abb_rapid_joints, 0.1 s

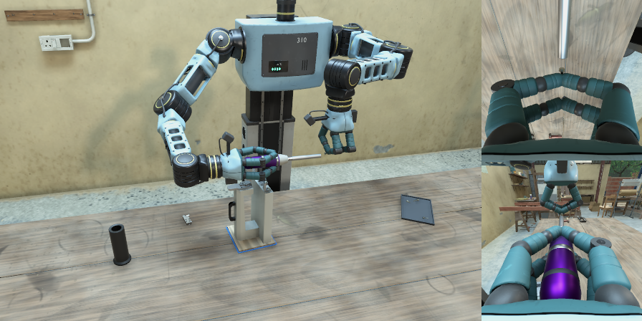R joints 35 43 -36 66 144 -83 -7, 519 -180 269, 2 100 2, 100 -2 0, 0, tips 20 -6 129, 19 5 131, -19 10 129, -19 -11 130. L joints 87 7 -84 68 -96 96 -119, 521 -3 266, 0 4 -100, -100 0 0, 0, tips 19 5 108, 19 -5 108, -19 -5 108, -19 5 108. Torso joints 755. Base. Camera 1327 -441 709, -87 19 -46, 22 98 0
T_ROB_R: MoveAbsJ [35.1,42.9,-36.3,65.7,144.2,-82.6,-7.4], vmax, fine, tool0;
T_ROB_R: g_MoveTo 0.0;
T_ROB_R: Set_thumb [19.8,-6.2,129.3];
T_ROB_R: Set_index [18.6,5.1,130.7];
T_ROB_R: Set_middle [-18.6,9.6,129.2];
T_ROB_R: Set_ring [-18.6,-10.8,130.1];
T_ROB_L: MoveAbsJ [86.7,6.9,-84.0,68.2,-96.2,95.7,-119.2], vmax, fine, tool0;
T_ROB_L: g_MoveTo 0.0;
T_ROB_L: Set_thumb [18.6,4.7,108.4];
T_ROB_L: Set_index [18.6,-4.8,108.4];
T_ROB_L: Set_middle [-18.6,-5.3,108.1];
T_ROB_L: Set_ring [-18.6,5.0,108.1];
Set_torso [754.7];
Set_base [0.0,0.0,0.0];

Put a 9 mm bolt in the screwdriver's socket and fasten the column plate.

T_ROB_R: MoveAbsJ [34.2,41.9,-34.2,67.0,142.4,-82.1,-6.0], vmax, fine, tool0;
T_ROB_R: Set_thumb [18.8,1.4,125.9];
T_ROB_R: Set_index [18.6,-10.2,122.6];
T_ROB_R: Set_middle [-18.6,-2.4,124.5];
T_ROB_R: Set_ring [-18.6,3.0,124.2];
T_ROB_L: MoveAbsJ [86.6,7.0,-84.1,68.2,-96.3,95.6,-119.2], vmax, fine, tool0;
T_ROB_L: g_MoveTo 0.5;
T_ROB_L: Set_thumb [18.6,-2.2,103.3];
T_ROB_L: Set_index [18.6,6.1,99.3];
T_ROB_L: Set_middle [-18.6,5.6,99.1];
T_ROB_L: Set_ring [-18.6,-5.8,99.2];
